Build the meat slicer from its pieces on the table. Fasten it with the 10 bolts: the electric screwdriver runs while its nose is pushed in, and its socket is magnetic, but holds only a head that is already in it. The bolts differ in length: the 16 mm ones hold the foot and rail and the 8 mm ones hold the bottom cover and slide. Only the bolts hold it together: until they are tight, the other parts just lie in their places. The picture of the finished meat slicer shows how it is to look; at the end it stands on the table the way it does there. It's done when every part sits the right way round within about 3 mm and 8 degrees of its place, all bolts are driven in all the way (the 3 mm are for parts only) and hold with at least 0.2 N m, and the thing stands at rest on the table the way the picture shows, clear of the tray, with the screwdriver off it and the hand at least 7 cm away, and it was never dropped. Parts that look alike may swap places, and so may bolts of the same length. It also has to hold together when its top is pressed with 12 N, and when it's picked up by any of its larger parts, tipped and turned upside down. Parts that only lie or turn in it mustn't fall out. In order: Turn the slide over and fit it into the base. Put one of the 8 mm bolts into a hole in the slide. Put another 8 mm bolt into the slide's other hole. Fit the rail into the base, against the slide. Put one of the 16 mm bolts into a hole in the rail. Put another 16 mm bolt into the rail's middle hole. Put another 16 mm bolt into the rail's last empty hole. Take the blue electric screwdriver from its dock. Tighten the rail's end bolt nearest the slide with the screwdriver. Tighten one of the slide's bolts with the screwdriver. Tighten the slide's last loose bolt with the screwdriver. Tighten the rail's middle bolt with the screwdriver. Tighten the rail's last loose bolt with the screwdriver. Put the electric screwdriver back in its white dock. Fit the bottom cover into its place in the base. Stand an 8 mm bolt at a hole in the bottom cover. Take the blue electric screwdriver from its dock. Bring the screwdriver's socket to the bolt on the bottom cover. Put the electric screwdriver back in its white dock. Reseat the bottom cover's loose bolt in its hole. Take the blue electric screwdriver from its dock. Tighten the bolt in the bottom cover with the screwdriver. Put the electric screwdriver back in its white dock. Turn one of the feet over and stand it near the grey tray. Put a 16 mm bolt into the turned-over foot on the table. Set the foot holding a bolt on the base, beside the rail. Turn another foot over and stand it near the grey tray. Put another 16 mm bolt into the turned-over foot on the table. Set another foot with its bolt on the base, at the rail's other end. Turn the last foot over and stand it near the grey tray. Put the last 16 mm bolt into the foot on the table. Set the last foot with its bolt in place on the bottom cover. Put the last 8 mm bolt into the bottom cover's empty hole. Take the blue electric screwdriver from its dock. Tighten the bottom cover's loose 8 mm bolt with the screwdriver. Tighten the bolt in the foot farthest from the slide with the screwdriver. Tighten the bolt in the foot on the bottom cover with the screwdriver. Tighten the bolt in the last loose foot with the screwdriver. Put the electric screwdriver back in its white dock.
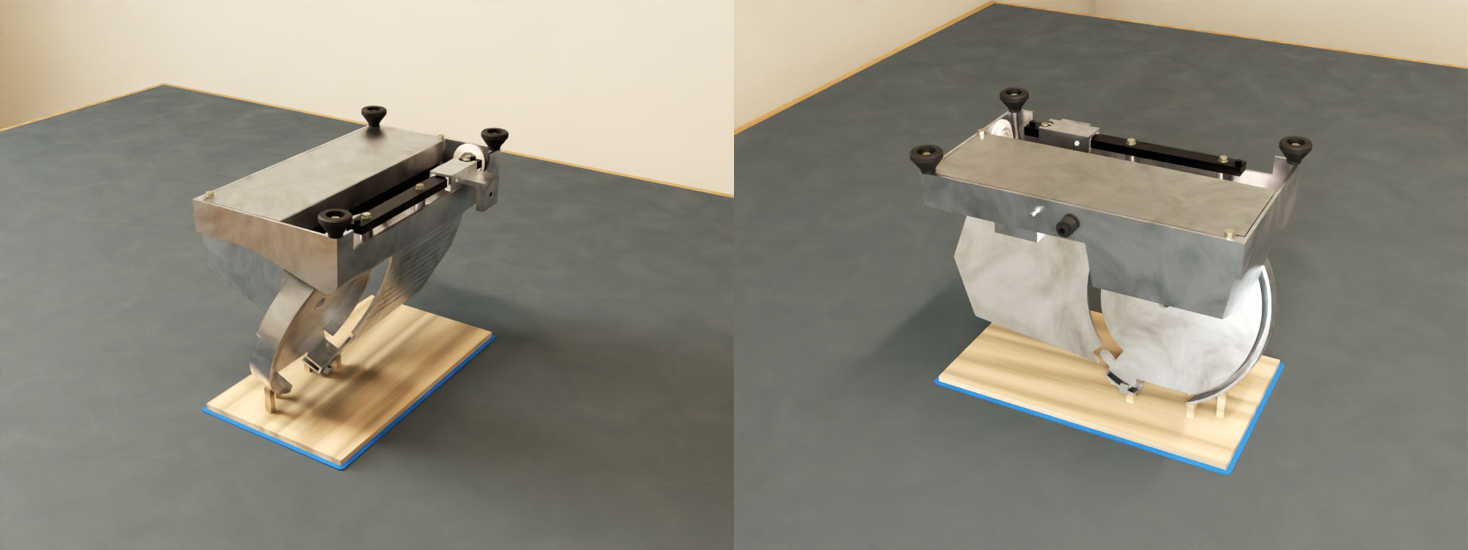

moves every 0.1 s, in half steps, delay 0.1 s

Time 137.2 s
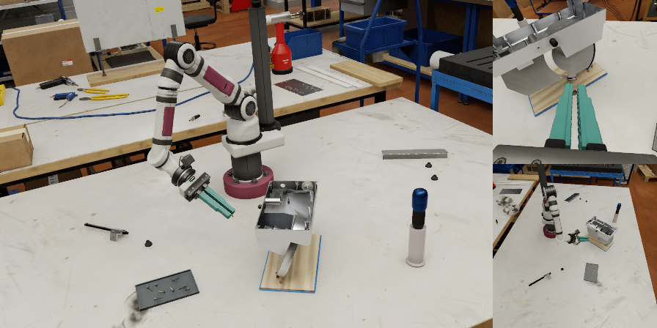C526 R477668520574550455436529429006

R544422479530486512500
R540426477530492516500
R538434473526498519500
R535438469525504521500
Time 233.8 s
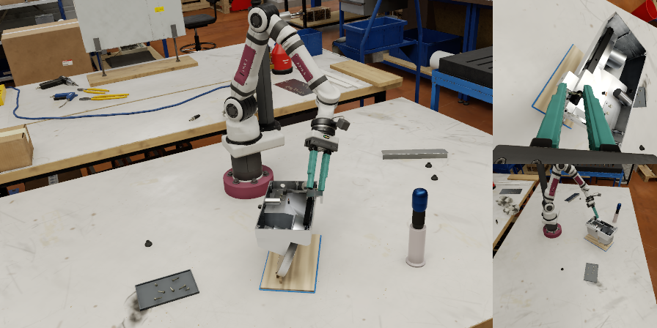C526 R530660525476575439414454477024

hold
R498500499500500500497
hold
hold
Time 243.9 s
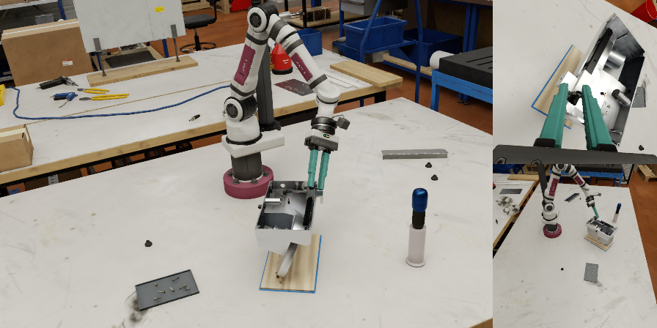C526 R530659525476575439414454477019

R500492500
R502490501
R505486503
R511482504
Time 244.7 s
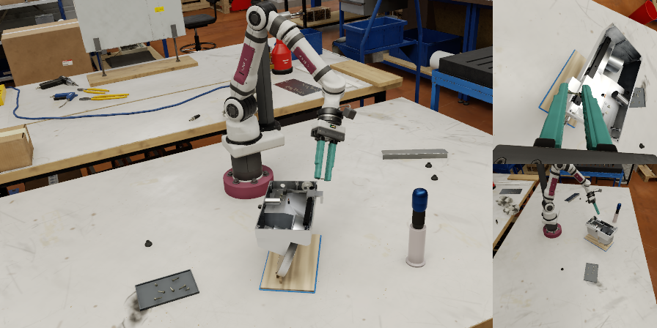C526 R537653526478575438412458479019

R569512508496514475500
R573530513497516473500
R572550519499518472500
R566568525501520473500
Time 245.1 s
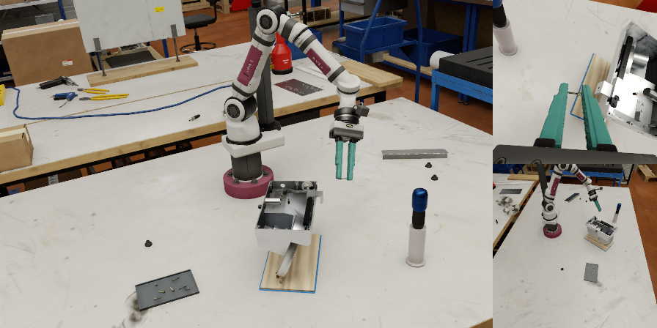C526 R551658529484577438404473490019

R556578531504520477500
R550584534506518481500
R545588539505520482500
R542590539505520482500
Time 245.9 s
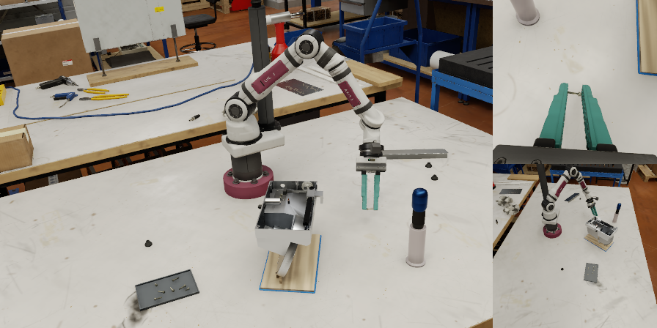C526 R571694543488584447402498519019

R506544506
R503530504501500498500
R502520501
R500512500
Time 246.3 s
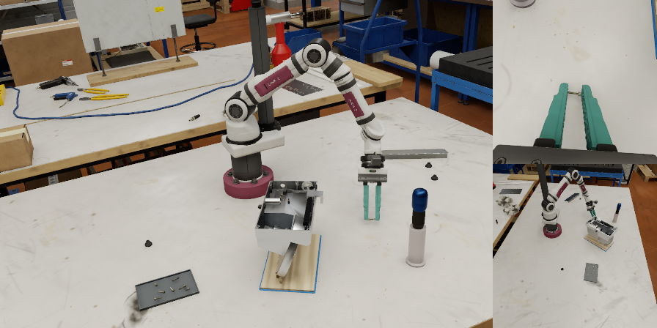C526 R572701544488584447402499520019

R500506500
R500504500
hold
hold
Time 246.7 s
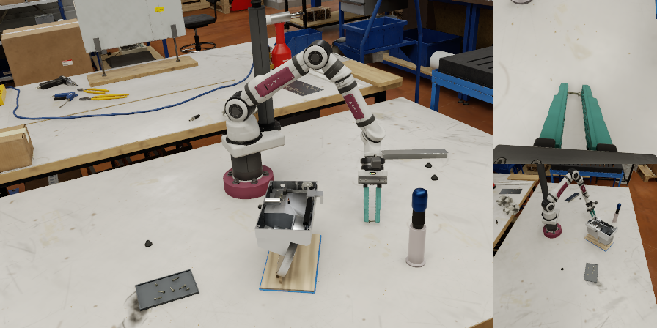C526 R572702544489584447402499520019

hold
hold
hold
R500500500500500500511
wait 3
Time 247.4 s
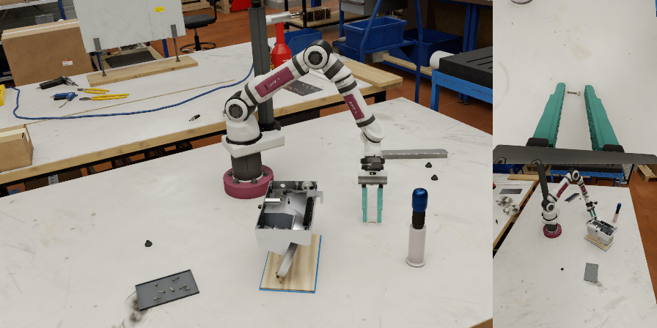C526 R572702544489584447402499520030

hold
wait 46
R500498500
R500492500
R499486502500502500500
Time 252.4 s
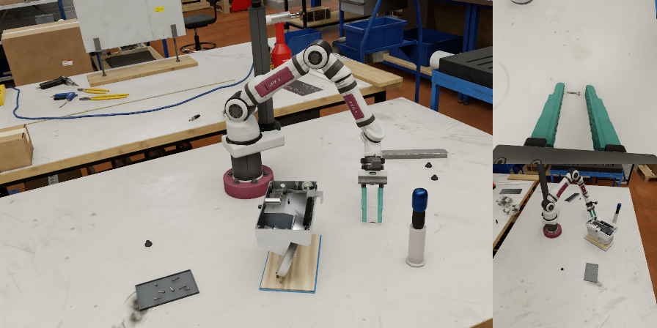C526 R572702544489584447402499520030

R500480504501504498500
R498476504502506496500
R495476502503514495500
R491480500504520493500
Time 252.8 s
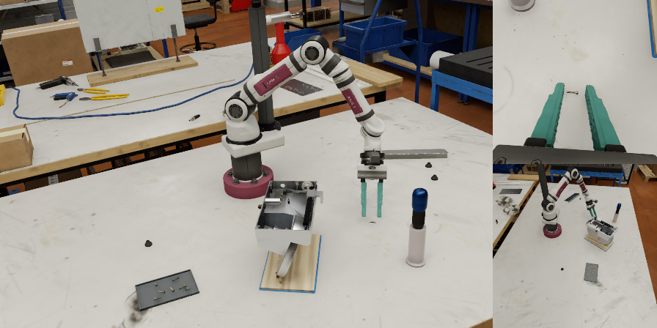C526 R571697545488585449403501524030

R487490499505526491500
R487496499504532489500
R487498499505534487500
R487498499507534488496
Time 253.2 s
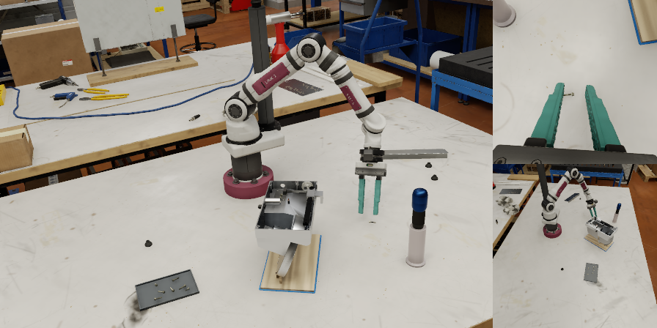C526 R569695545485588454410507544030

R488500500507532488500
R490500501507534488500
R490498501506534489500
R492496502506532489500
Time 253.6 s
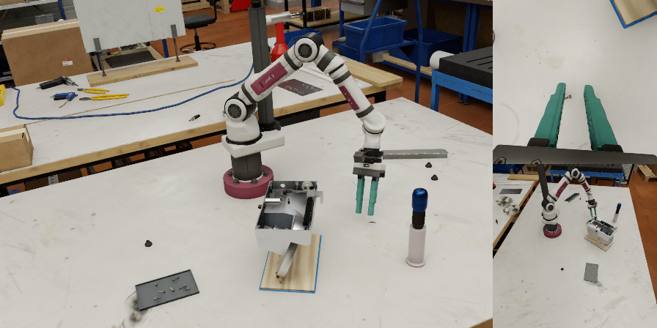C526 R567695545482592464428513568026

R495496502507532488500
R496496503507534488500
R496496503507534488500
R498496504507534488500
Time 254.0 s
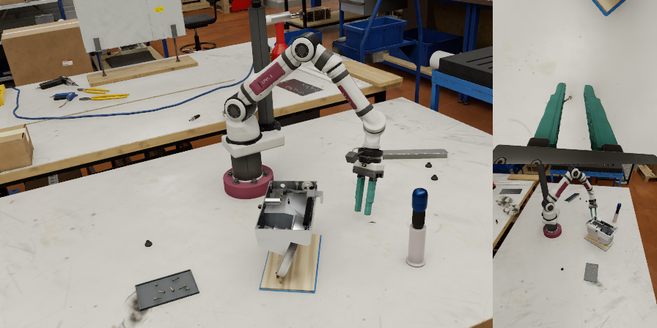C526 R566694545483595473448515584026

R501496503507532488500
R501494503509532489500
R503492504509534489500
R505492503507534488500
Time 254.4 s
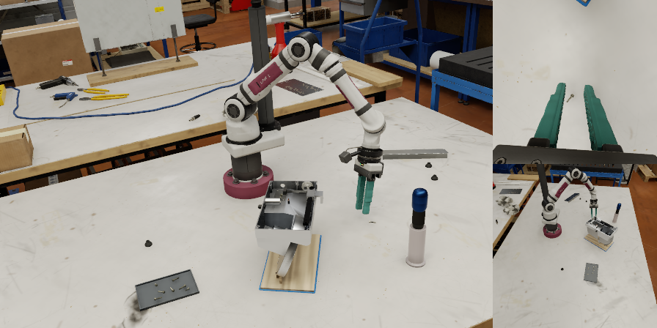C526 R566692545486597482472513595026

R506492501508532486500
R506492501509532487500
R507490499509534489500
R509490500509532489500
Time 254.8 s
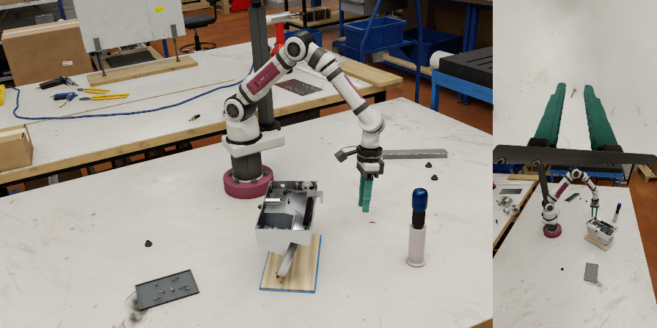C526 R567691545491599490495509599026

R510492499509532489500
R510498499507528488500
R509512500506522489500
R507524499504516493500
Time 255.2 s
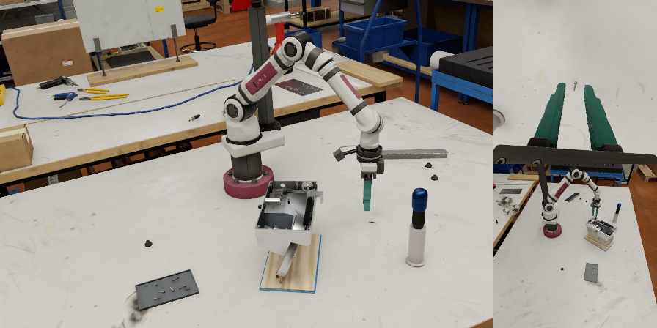C526 R570690545499600497520503598026

R504532497502510496500
R501530498501504498500
R500524500
R502514501
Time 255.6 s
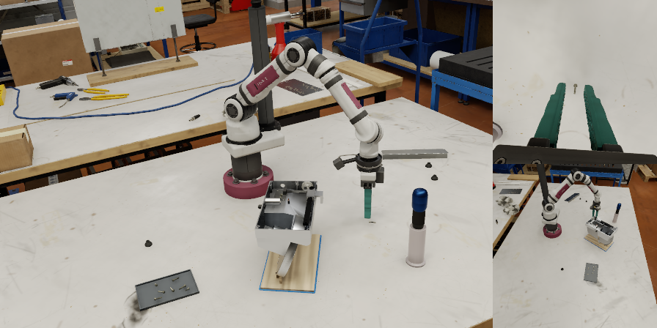C526 R570697545501600499524501597026

R502506501
R500502500
hold
hold
hold
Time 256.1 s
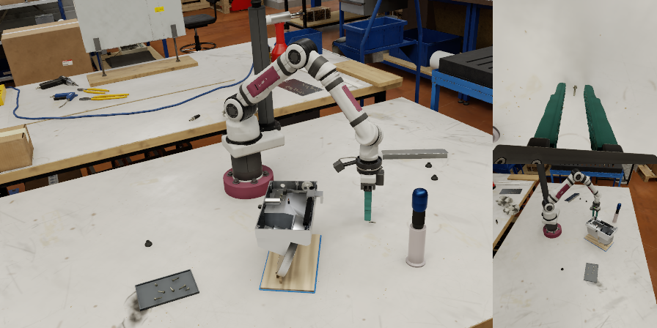C526 R570698545501600499524501597026

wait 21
R500502500
R500506500500500500487
R500510500
R500514500
R500516500500498500500
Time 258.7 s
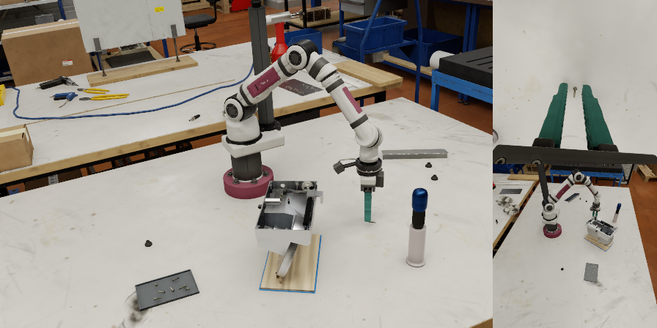C526 R570700545501600499524501597013

R500516500
R500514500
R502512501
hold
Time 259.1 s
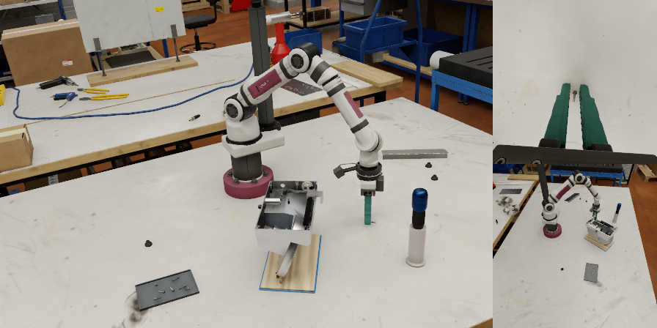C526 R570703545501600499523501597013

R500504500
hold
hold
R500502500500500500487
hold
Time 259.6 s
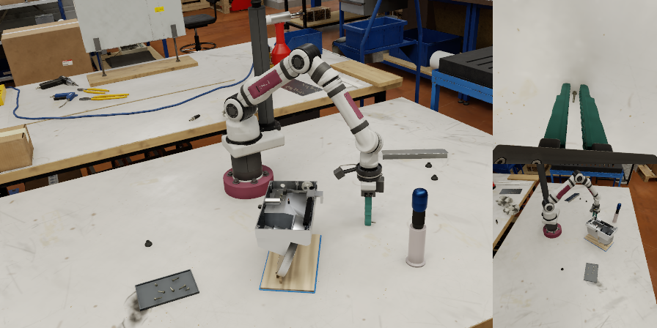C526 R570703545501600499523501597013

hold
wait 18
R498500499
R498496499
R498484499
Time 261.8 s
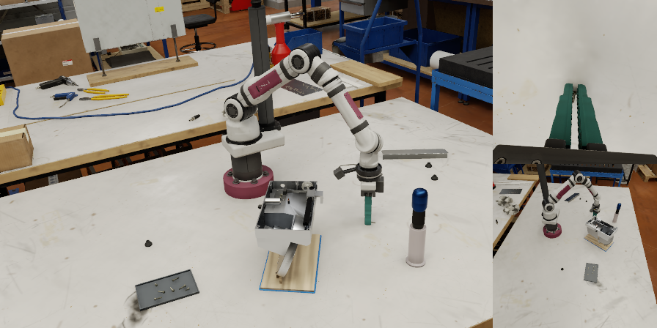C526 R570703545501600499523501597006

R498472499500498500500
R496460495498494504500
R490450492498488508500
R484440487495482513500
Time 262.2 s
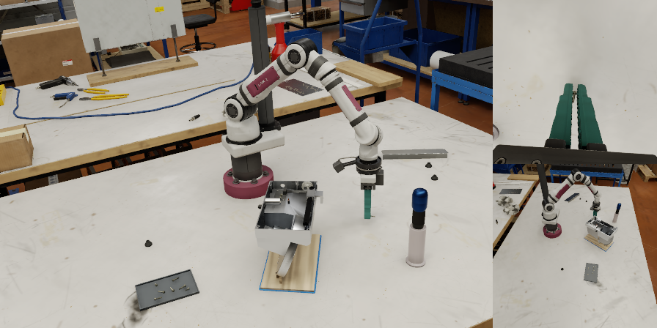C526 R569694544499600498518503598006

R478436478493478517500
R472434473491474520500
R468434471489474524500
R466432467487476527500
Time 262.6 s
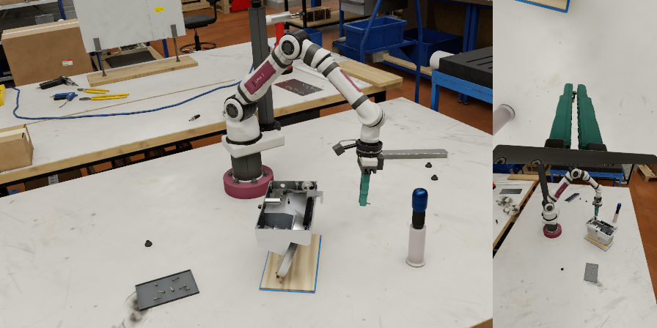C526 R564682540489599491502509600006

R464432462488478530500
R462432461488480530500
R460432464487482532500
R459434466486484533500
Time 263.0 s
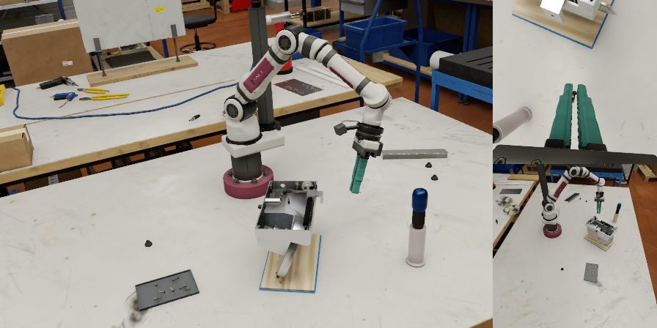C526 R555665531469593478481517597006

R458436468488488534500
R456440471489492537500
R456442476489494537500
R456448480490496538500
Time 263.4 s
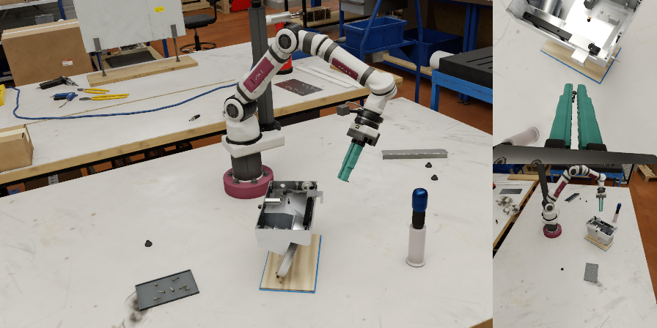C526 R547654525452582469471519594006

R456454485492498539500
R457460490492500539500
R460466494495502538500
R463474498495504538500
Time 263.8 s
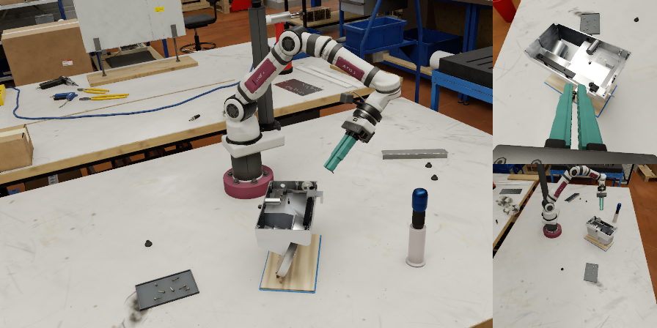C526 R536643522430562464465514593006

R466480504497504539500
R471488507498504537500
R476496507498504537500
R481506510498504537500
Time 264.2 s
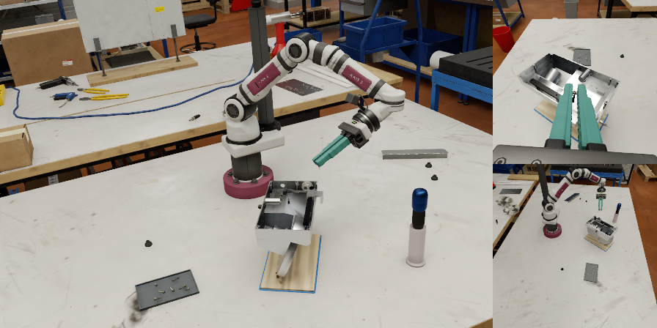C526 R530640523417543465464508593006

R485516510499504536500
R489526508499504531500
R493536505500504525500
R496540503500504516500
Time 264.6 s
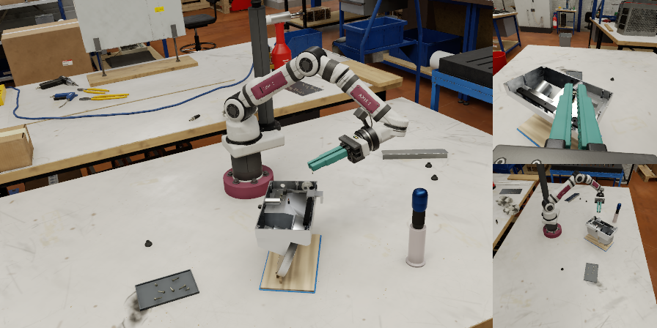C526 R527645525407518467466500594006

R500538500501502507500
R500530500501500503500
R500520500
R500510500
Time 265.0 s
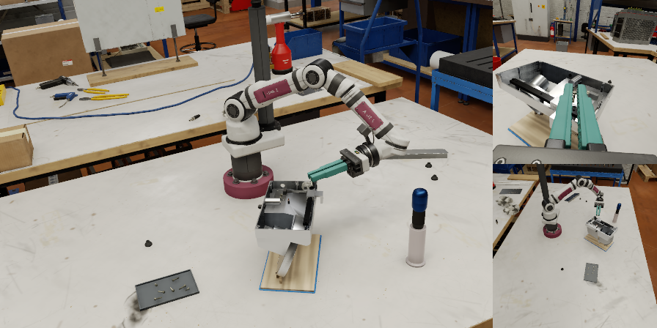C526 R526652525406514468467498594006

hold
hold
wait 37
R500502500
R499504502
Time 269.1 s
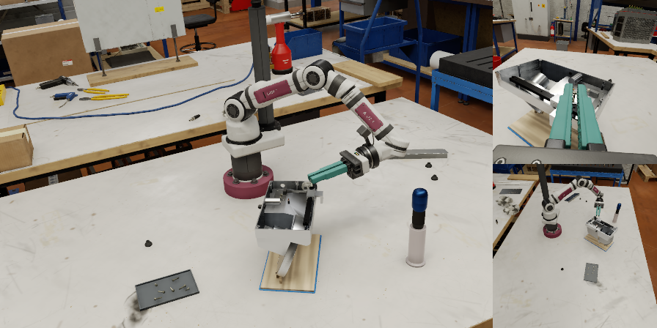C526 R526653525407515468467499594006

R499506502
R499510502
R499510502
R499510502
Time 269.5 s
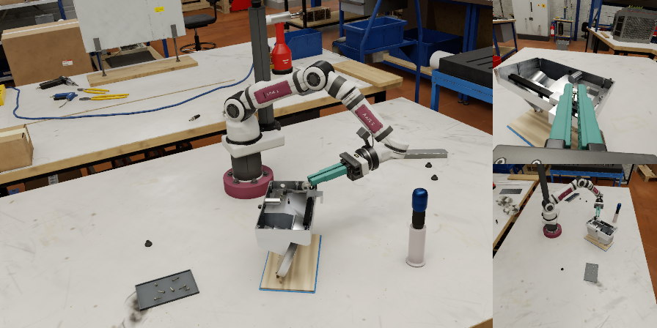C526 R526654525407514468467499594006

R501508503
R502506501
hold
R498502499
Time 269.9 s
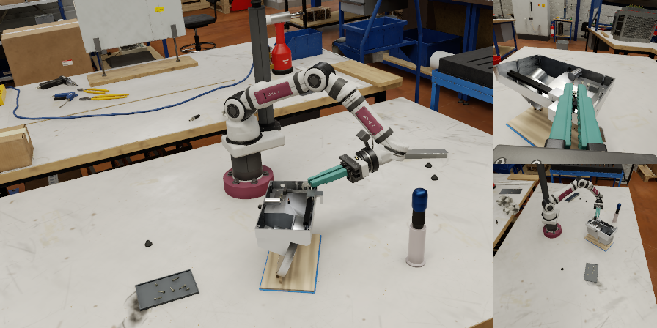C526 R526656525406515468467499594006

hold
R500500500
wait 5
R500502500
R500506500
R500508500
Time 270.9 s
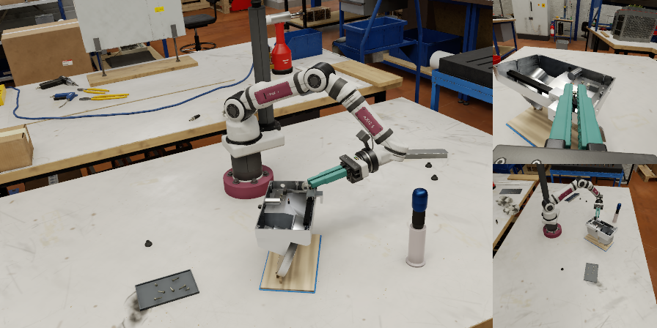C526 R526656525407515468467499594006

R500506500
R500504500
R500504500
hold
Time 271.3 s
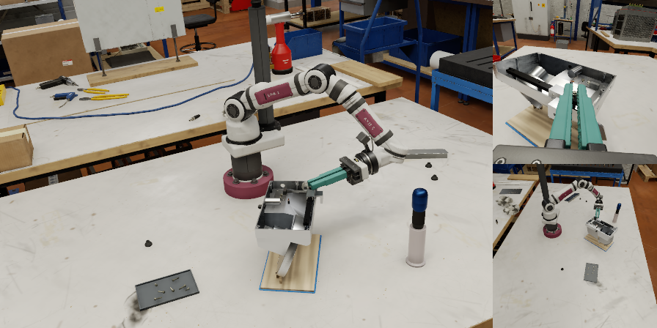C526 R526657525407515468467499594006

hold
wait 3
R499500497500500500514
R499500497500500500513
hold
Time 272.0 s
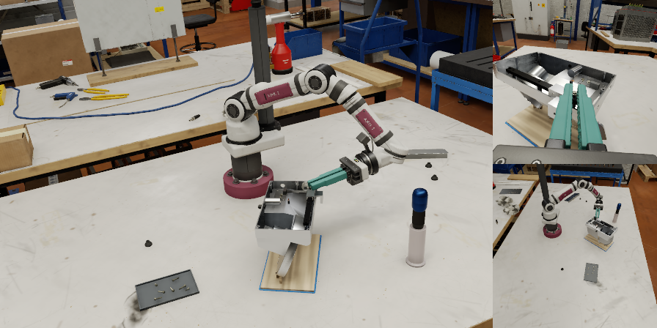C526 R526657525406515468467499594006

R500500500
hold
hold
hold
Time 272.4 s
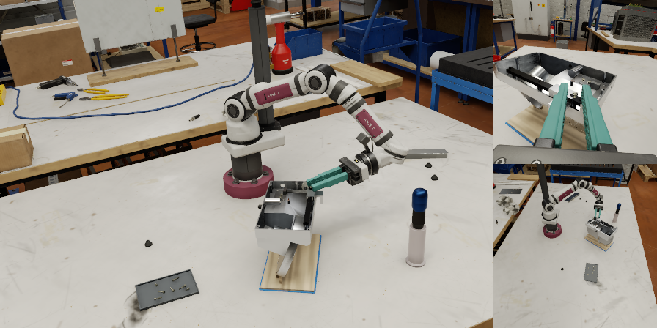C526 R526657525406515468467499594019

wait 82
R502498501
R505494503
R507488504
R506480501
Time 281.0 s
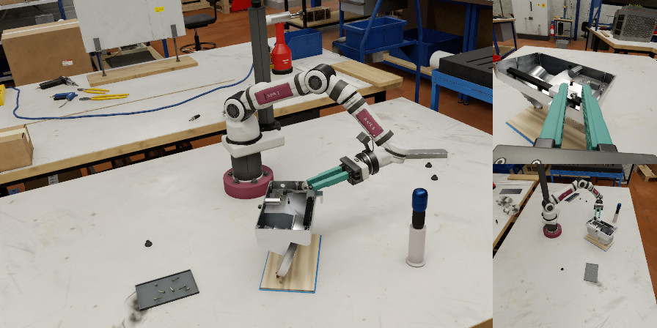C526 R527657525407515468467499594019

R505474498503502499500
R494466490507502495500
R479462479514504492500
R463462468520504488500
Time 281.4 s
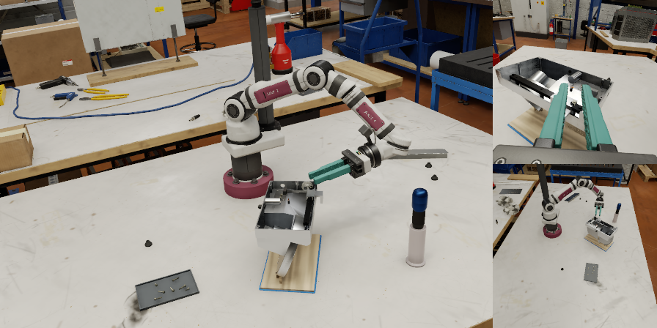C526 R526650524407518469468496595019

R450464459525504484500
R444470453527504481500
R439476450527502476500
R436484451525500475500
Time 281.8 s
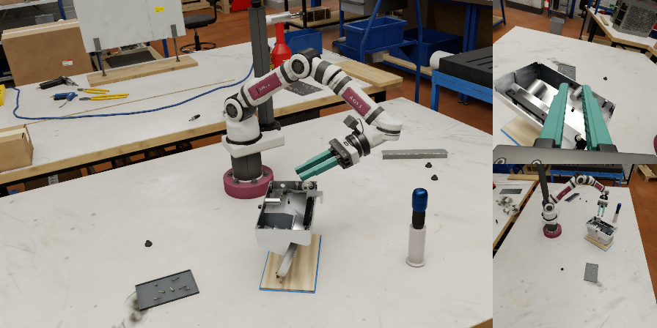C526 R516643515409536478470481594019

R436492451523498474500
R433500452522496473500
R430508452522492473507
R427516455521490470500
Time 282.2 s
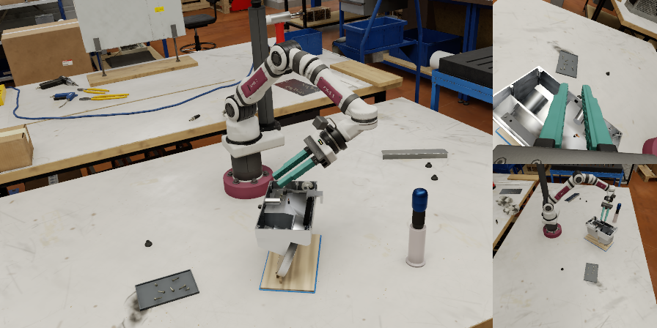C526 R501642505418556486464471589019

R423522457519490469500
R422530464516490470500
R422540468515490469500
R420546474512490470500
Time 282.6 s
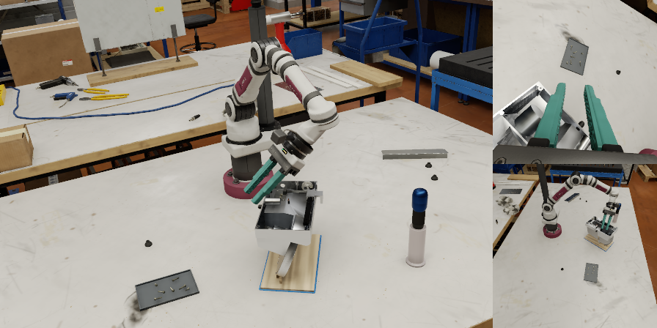C526 R485648496434574491452467581026

R421550482509488471500
R422556489507490472500
R423560494505492471500
R425564500502494471500
